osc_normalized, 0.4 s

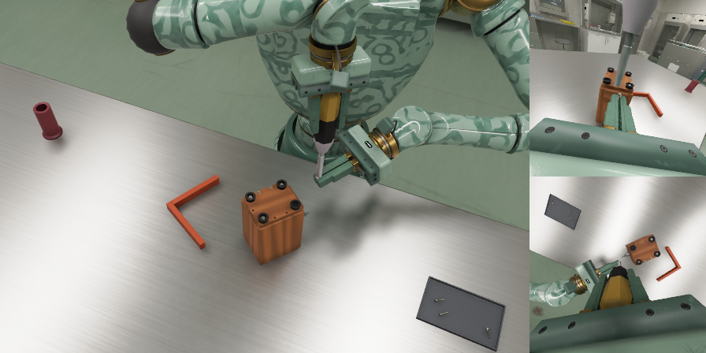R 447 -16 323, 13 5 -99, 39 -92 0, 33. L 431 -12 155, 57 -79 -21, -81 -58 0, 2. Base. Camera 1066 -32 933, -62 -9 -78, -14 99 0

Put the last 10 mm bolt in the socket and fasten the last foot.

[-0.046, -0.015, -0.060, 0.000, 0.000, 0.000, 1.00, 0.000, 0.000, 0.000, 0.000, 0.000, 0.000, 0.95, 0.000, 0.000, 0.000]
